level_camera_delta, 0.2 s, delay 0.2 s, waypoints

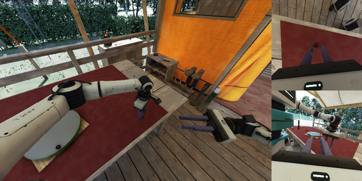R 215 380 196, -100 0 9, 9 -1 100, 32. L 43 532 333, -1 100 -1, -54 -1 -84, 36. Base. Camera 590, 0 69 72, 100 0 0

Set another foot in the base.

R499500500500500500500 L499507501501501499500 B500500500
